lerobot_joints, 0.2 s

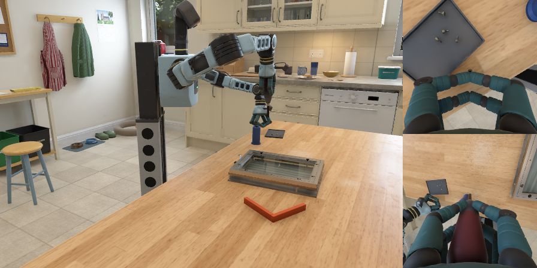R joints 122 49 -104 111 -66 78 -8, 446 -125 277, 11 23 -97, -37 -90 -25, 7, tips 19 -11 129, 19 12 129, -19 10 128, -19 -11 129. L joints 59 51 -73 100 80 -73 75, 471 172 23, 2 -27 -96, -87 -48 12, 0, tips 19 5 108, 19 -5 108, -19 -5 108, -19 5 108. Torso joints 636. Base. Camera 198 -1501 485, -4 96 -28, 100 3 -1
{"right_j1.pos": 122.1, "right_j2.pos": 48.9, "right_j3.pos": -103.9, "right_j4.pos": 111.1, "right_j5.pos": -66.1, "right_j6.pos": 77.9, "right_j7.pos": -7.5, "right_grip.pos": 6, "right_thumb_x.pos": 18.9, "right_thumb_y.pos": -11.2, "right_thumb_z.pos": 129.5, "right_index_x.pos": 18.6, "right_index_y.pos": 11.8, "right_index_z.pos": 128.6, "right_middle_x.pos": -18.6, "right_middle_y.pos": 9.9, "right_middle_z.pos": 128.3, "right_ring_x.pos": -18.6, "right_ring_y.pos": -11.2, "right_ring_z.pos": 129.3, "left_j1.pos": 58.6, "left_j2.pos": 51.3, "left_j3.pos": -73.2, "left_j4.pos": 100.2, "left_j5.pos": 79.9, "left_j6.pos": -73.4, "left_j7.pos": 74.8, "left_grip.pos": 0, "left_thumb_x.pos": 18.6, "left_thumb_y.pos": 4.9, "left_thumb_z.pos": 108.1, "left_index_x.pos": 18.6, "left_index_y.pos": -4.7, "left_index_z.pos": 108.2, "left_middle_x.pos": -18.6, "left_middle_y.pos": -4.9, "left_middle_z.pos": 108.3, "left_ring_x.pos": -18.6, "left_ring_y.pos": 4.8, "left_ring_z.pos": 108.3, "t1.pos": 636.4, "forward.pos": 0.0, "left.pos": 0.0, "turn_left.pos": 0.0}

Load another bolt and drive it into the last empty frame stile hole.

{"right_j1.pos": 122.2, "right_j2.pos": 48.9, "right_j3.pos": -103.9, "right_j4.pos": 111.0, "right_j5.pos": -66.0, "right_j6.pos": 78.0, "right_j7.pos": -7.5, "right_grip.pos": 0, "right_thumb_x.pos": 17.0, "right_thumb_y.pos": -2.3, "right_thumb_z.pos": 126.0, "right_index_x.pos": 21.6, "right_index_y.pos": -8.2, "right_index_z.pos": 117.6, "right_middle_x.pos": -15.6, "right_middle_y.pos": -5.2, "right_middle_z.pos": 120.3, "right_ring_x.pos": -15.6, "right_ring_y.pos": 8.8, "right_ring_z.pos": 118.3, "left_j1.pos": 55.2, "left_j2.pos": 54.5, "left_j3.pos": -69.4, "left_j4.pos": 99.0, "left_j5.pos": 89.2, "left_j6.pos": -68.3, "left_j7.pos": 60.2, "left_grip.pos": 0, "left_thumb_x.pos": 18.6, "left_thumb_y.pos": -4.0, "left_thumb_z.pos": 100.1, "left_index_x.pos": 18.6, "left_index_y.pos": 9.1, "left_index_z.pos": 96.2, "left_middle_x.pos": -18.6, "left_middle_y.pos": 8.6, "left_middle_z.pos": 95.6, "left_ring_x.pos": -18.6, "left_ring_y.pos": -8.8, "left_ring_z.pos": 95.6, "t1.pos": 636.5, "forward.pos": 0.0, "left.pos": 0.0, "turn_left.pos": 0.0}
